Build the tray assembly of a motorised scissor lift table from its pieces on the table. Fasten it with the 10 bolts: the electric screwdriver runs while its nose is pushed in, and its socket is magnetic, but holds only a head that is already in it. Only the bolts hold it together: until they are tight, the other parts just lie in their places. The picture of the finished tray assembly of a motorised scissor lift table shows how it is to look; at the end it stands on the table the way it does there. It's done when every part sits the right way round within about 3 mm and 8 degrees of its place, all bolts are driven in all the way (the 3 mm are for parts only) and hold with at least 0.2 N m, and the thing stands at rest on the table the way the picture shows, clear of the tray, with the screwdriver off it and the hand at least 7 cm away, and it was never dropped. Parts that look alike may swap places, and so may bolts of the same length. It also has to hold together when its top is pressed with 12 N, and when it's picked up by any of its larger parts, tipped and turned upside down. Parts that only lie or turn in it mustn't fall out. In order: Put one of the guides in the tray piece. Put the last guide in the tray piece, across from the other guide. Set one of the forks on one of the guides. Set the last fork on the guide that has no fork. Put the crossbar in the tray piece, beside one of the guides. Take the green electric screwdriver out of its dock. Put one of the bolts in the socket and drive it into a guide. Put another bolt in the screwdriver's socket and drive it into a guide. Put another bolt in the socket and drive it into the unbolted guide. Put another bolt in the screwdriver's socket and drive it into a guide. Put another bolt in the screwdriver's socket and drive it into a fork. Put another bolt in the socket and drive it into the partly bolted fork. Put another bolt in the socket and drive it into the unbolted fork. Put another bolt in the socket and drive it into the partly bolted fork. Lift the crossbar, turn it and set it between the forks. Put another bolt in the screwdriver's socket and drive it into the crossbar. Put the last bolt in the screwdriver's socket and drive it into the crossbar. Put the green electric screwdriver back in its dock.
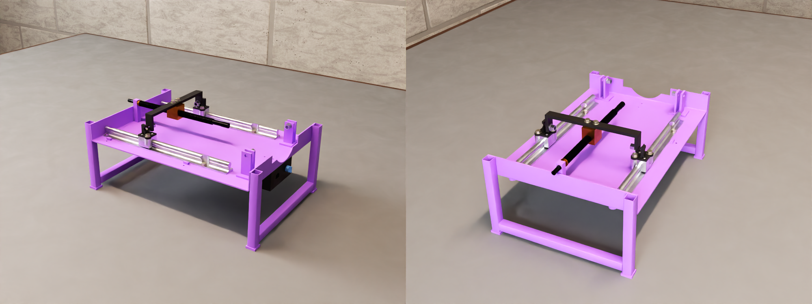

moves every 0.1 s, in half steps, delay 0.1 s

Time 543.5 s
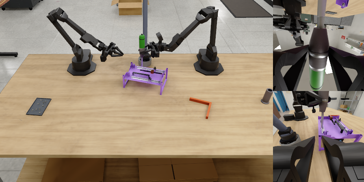C539 R474701596591526467466500406015 L504688578404502471529496404036

L494480496
L496478496
L496478496498500506500
L496480496
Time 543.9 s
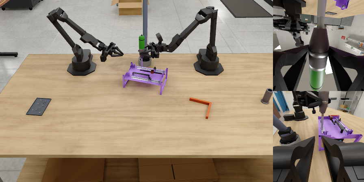C539 R474701596591526467466500406015 L504690578404502471529496404036

L496482496
L496484496
L496482496498498504500
L496482496
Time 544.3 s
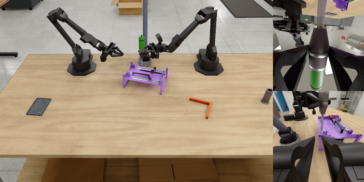C539 R474701596591526467466500406015 L504690578404502471528496404036

L496484496500500504500
hold
L496484498498500504500
hold
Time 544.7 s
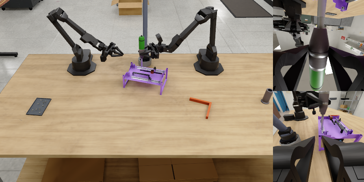C539 R474701596591526467466500406015 L504690577404502471529497404036

hold
hold
L496484498
hold
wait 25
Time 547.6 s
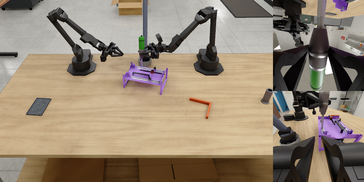C539 R474701596591526467466500406015 L504690577404502471529497404036

hold
hold
hold
hold
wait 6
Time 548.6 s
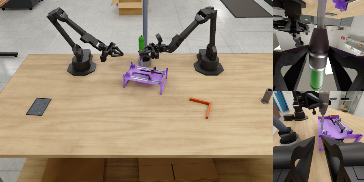C539 R474701596591526467466500406015 L504691577404502471529497404036

hold
hold
hold
hold
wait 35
